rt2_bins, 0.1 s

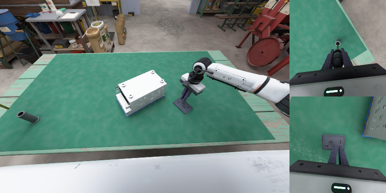R 498 -283 56, -1 0 -100, 89 47 -1, 9. L 416 679 256, 0 0 -100, -86 51 0, 30. Base. Camera 143 -4 589, 58 -3 -81, -5 -100 0

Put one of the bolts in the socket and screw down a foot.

0 129 130 126 128 129 136 237 128 128 128 128 128 128 255 128 128 128
